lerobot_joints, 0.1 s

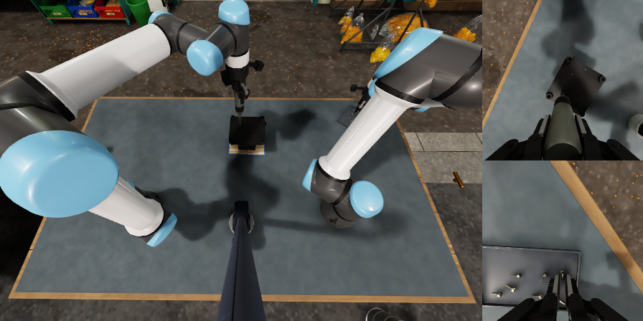R joints -35 27 108 134 90 93, 605 -632 28, 0 0 -100, 79 -61 0, 8. L joints 33 6 92 99 89 -29, 433 14 297, 1 -3 -100, -88 -47 0, 36. Camera -99 1 842, 43 0 -90, 1 -100 0
{"right_j1.pos": -34.6, "right_j2.pos": 26.6, "right_j3.pos": 108.0, "right_j4.pos": 134.5, "right_j5.pos": 90.0, "right_j6.pos": 92.8, "right_grip.pos": 9, "left_j1.pos": 33.1, "left_j2.pos": 5.5, "left_j3.pos": 92.0, "left_j4.pos": 98.6, "left_j5.pos": 89.4, "left_j6.pos": -29.0, "left_grip.pos": 42}

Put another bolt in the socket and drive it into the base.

{"right_j1.pos": -34.6, "right_j2.pos": 26.6, "right_j3.pos": 107.9, "right_j4.pos": 134.5, "right_j5.pos": 90.0, "right_j6.pos": 92.8, "right_grip.pos": 0, "left_j1.pos": 33.1, "left_j2.pos": 5.5, "left_j3.pos": 91.9, "left_j4.pos": 98.5, "left_j5.pos": 89.4, "left_j6.pos": -29.0, "left_grip.pos": 31}
